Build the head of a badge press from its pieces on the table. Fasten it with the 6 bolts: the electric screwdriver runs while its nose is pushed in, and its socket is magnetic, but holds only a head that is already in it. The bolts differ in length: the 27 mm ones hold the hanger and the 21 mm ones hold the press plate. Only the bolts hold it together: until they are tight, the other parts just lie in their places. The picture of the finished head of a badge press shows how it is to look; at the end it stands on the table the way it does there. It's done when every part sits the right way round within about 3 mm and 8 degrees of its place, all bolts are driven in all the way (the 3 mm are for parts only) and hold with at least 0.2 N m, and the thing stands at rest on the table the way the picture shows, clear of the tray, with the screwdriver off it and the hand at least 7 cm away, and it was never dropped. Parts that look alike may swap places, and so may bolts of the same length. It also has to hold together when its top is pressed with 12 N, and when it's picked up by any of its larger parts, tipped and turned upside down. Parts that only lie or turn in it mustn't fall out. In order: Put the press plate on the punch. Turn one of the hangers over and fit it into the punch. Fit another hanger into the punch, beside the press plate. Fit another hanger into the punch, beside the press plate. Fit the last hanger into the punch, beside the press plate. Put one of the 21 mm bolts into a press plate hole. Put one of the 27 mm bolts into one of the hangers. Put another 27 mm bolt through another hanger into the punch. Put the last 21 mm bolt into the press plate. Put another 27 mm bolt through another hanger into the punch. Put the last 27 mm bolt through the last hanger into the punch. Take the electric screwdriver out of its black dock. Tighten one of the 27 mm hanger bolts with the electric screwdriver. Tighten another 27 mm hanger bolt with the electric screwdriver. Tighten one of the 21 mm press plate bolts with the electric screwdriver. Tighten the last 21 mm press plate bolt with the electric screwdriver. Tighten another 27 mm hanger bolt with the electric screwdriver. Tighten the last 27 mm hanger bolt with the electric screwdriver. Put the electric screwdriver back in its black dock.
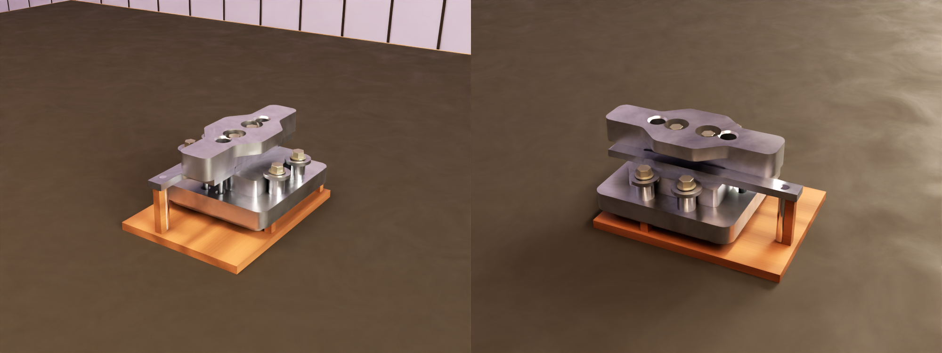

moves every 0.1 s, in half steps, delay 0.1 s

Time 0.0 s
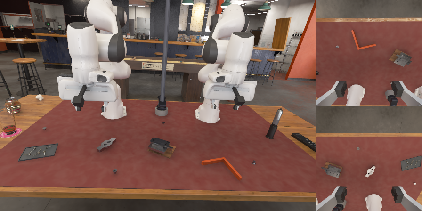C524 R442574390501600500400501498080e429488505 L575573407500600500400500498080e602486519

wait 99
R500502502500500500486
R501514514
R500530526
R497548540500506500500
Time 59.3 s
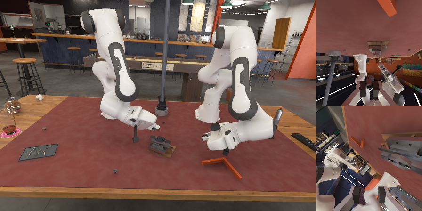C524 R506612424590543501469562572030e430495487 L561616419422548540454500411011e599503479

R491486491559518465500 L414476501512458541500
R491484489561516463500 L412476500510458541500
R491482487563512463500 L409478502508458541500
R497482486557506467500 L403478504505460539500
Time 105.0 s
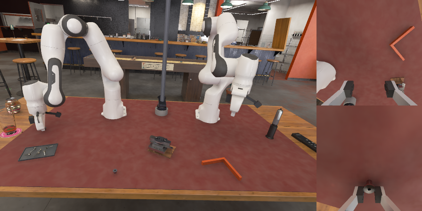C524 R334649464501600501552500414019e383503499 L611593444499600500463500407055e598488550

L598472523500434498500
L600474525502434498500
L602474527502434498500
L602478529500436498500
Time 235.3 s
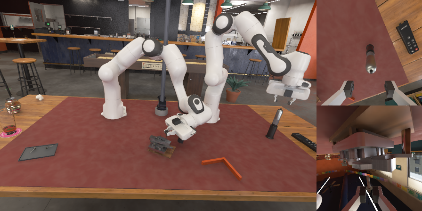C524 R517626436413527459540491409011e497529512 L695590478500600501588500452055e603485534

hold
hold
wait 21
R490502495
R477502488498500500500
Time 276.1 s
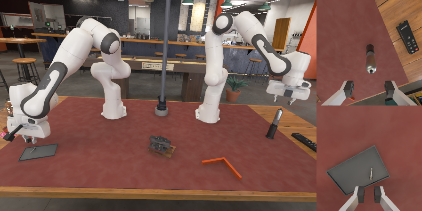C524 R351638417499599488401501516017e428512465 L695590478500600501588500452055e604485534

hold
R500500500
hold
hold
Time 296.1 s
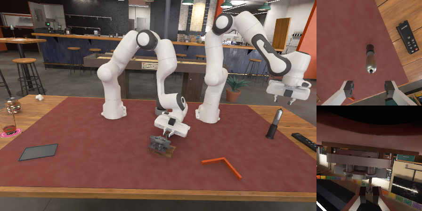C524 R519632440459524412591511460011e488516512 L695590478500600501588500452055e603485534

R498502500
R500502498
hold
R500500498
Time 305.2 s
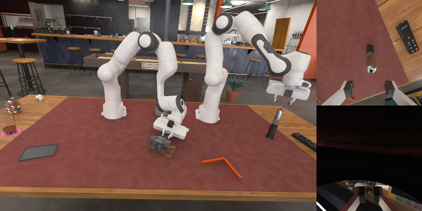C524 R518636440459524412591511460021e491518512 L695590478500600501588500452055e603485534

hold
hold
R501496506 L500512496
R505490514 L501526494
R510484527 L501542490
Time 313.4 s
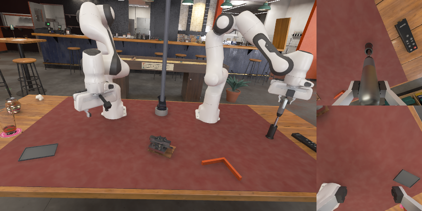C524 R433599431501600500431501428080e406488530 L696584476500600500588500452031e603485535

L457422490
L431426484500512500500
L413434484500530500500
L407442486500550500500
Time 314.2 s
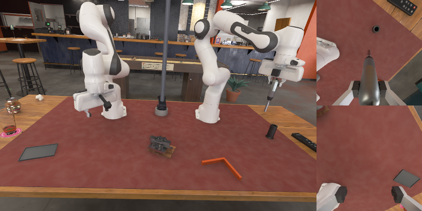C524 R433599431501600500431501428080e406488530 L663559471500600500542500409031e582495560

L413474482500580502500
L417480483500580500500e525524558
L423482485500582500500
L423482485500582502500
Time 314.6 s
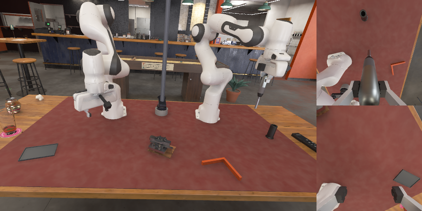C524 R433599431501600500431501428080e406488530 L645554468501600500483500401031e586500573

L421488485500580502500
L419490485500580500500
L421490483500580500500
L425490483502580502500
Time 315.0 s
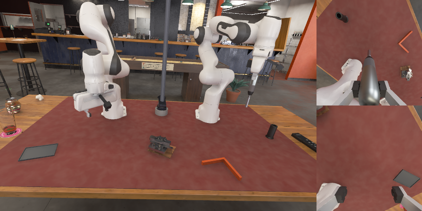C524 R433599431501600500431501428080e406488530 L628552464501600500430501429031e595503580

L427492486502580502500
L425494483500580502500
L423498481500580502500
L425502481500580500500
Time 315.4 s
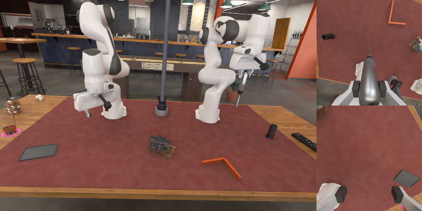C524 R433599431501600500431501428080e406488530 L612551461500600501402500481031e608503580

L427504486500578500500
L427506488500578502500
L427506486500578502500
L427508486500578502500
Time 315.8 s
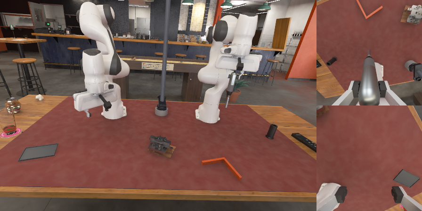C524 R433599431501600500431501428080e406488530 L599552458501600501406500534031e616501577

L427508488500578500500
L425510487500580500500
L423510483500580502500
L423512481500578502500
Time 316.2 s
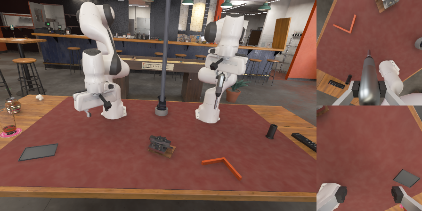C524 R433599431501600500431501428080e406488530 L583554455501600501442500581031e624497569

L427514486500578502500
L427516488500578500500
L425518485498578502500
R500500500 L423524487500578502500
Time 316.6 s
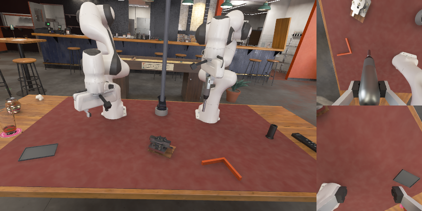C524 R433599431501600500431501428080e406488530 L564558452501600500506500600031e627491553

L421528487500578502500
L417532485500578500500
L415538485500578500500
L413544482500578502500
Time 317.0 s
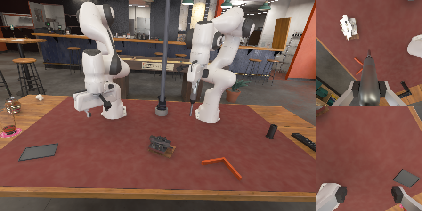C524 R433599431501600500431501428080e406488530 L549564449501600500555499583031e624488542

L409548482500576502500
L407554484500564502500
L411560484500548502500
L423564483498528502500
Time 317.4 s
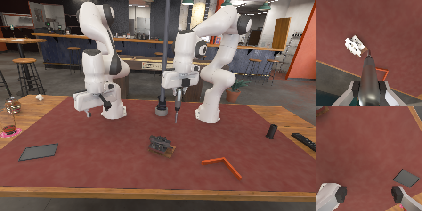C524 R433599431501600500431500428080e406488530 L527577445501600500591499541031e607485525

L441566487498510500500
L462562493
L484550497500498502500
L496532498
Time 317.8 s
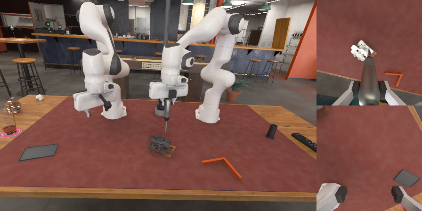C524 R433599431501600500431501428080e406488530 L518590443501600500593499536031e595487518

L502514498
hold
L502498500
hold
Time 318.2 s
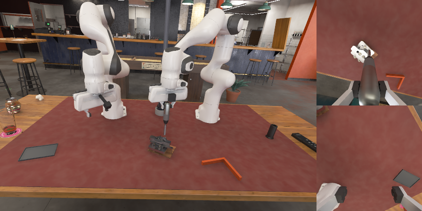C524 R433599431501600500431501428080e406488530 L518592443501600500593500537031e595487517

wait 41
L500498498
L503502494
L505508492
L505510490
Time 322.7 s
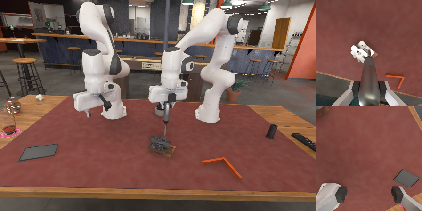C524 R433599431501600500431501428080e406488530 L518593442501600500593500537031e594487517

L503510490
L503508494
L500506498
L500504500
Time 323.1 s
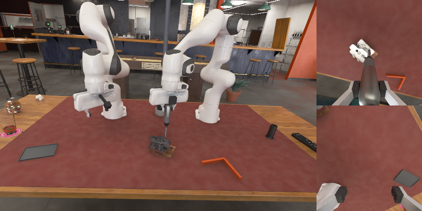C524 R433599431501600500431501428080e406488530 L519595441501600500593499537031e593488516

L500504500
L500504500
L500504500
L500504500
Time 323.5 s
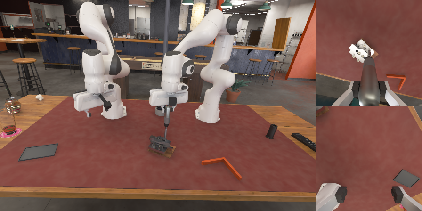C524 R433599431501600500431501428080e406488530 L519596441501600500593500537031e592488515

L500506502
hold
hold
hold
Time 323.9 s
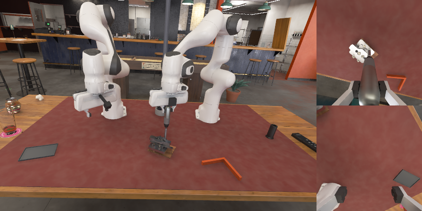C524 R433599431501600500431501428080e406488530 L519597441501600500593499537031e592488515

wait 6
L502508502
hold
L500510502
L500508500
L502508498
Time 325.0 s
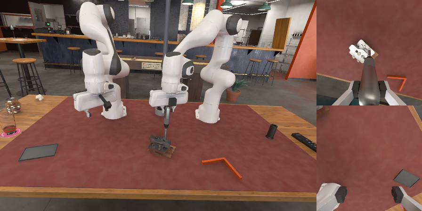C524 R433599431501600500431501428080e406488530 L519597441500600500593500537031e592488515

L504508498
hold
L504508502
L504508502
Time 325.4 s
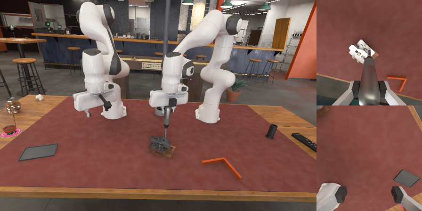C524 R433599431501600500431501428080e406488530 L519597441500600500593500537031e592488515

L502508502
L500508502
L498510500
hold
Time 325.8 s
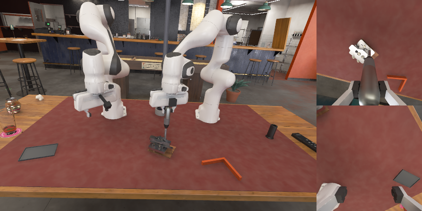C524 R433599431501600500431501428080e406488530 L519598441500600500593500537031e592488515

hold
L502508500
hold
hold
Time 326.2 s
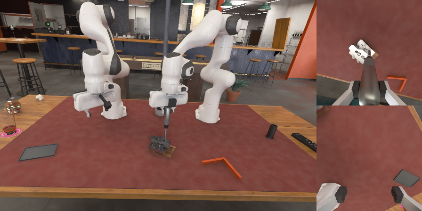C524 R433599431501600500431501428080e406488530 L519598441500600500593500537031e591488515

L500510502
hold
hold
hold
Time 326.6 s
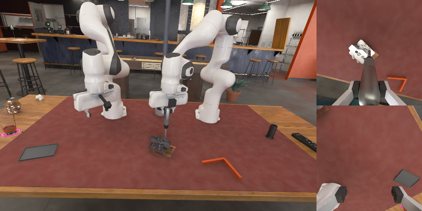C524 R433599431501600500431501428080e406488530 L519598441501600500593499537031e591488515

hold
hold
L502508502
L502510502
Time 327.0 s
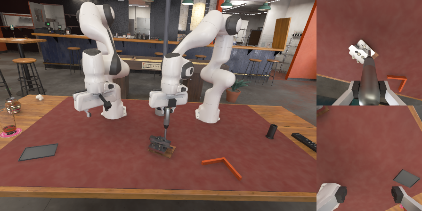C524 R433599431501600500431501428080e406488530 L519598441501600500593499537031e591488515

hold
L502510500
hold
L500510500
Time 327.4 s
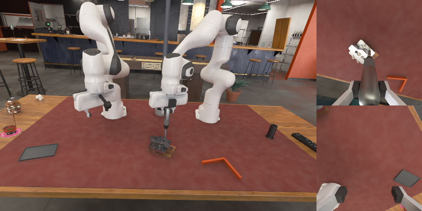C524 R433599431501600500431501428080e406488530 L519599441500600500593500537031e591488514

L500510500
hold
L502510502
hold
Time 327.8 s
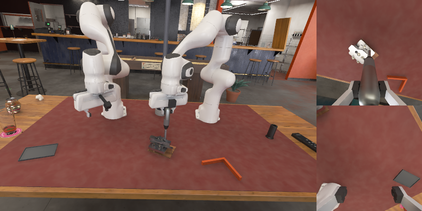C524 R433599431501600500431501428080e406488530 L519599441501600500593499537031e591488514

L502510502
hold
L502512500
hold
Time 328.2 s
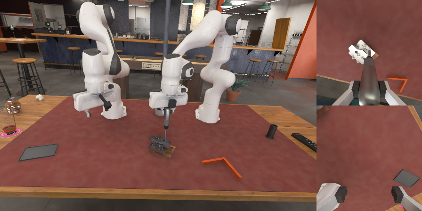C524 R433599431501600500431501428080e406488530 L519599441500600500593500537031e591488514

hold
hold
hold
hold
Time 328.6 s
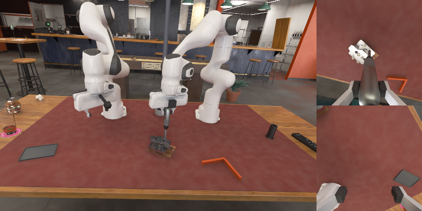C524 R433599431501600500431501428080e406488530 L519599441500600500593500537031e591488514

hold
hold
hold
hold
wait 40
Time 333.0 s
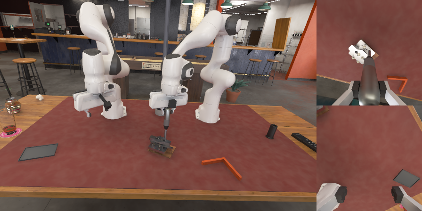C524 R433599431501600500431501428080e406488530 L519599441500600500593500537031e591488514

hold
L502508502
L504500502
L502492502
L502484500
L500474502
